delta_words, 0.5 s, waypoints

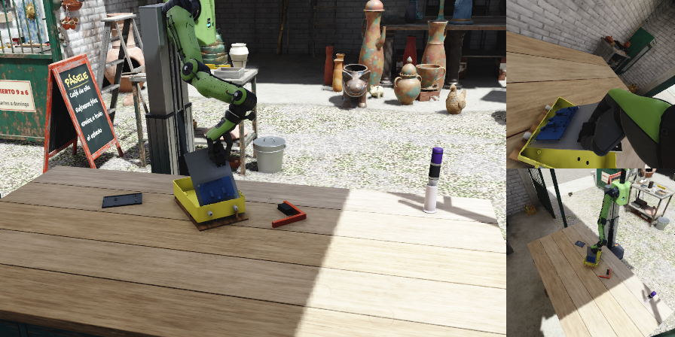R -135 624 1699, 1 100 4, -95 2 -31, 14, tips 16 27 123, 15 67 126, 7 45 63, -10 43 56. Base. Camera 1590, -1 37 93, 100 3 0

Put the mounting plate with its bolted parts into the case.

R left 1 down 36 tipaway 0 close 14t504536484i508459479m500500501r500500500 B500500500
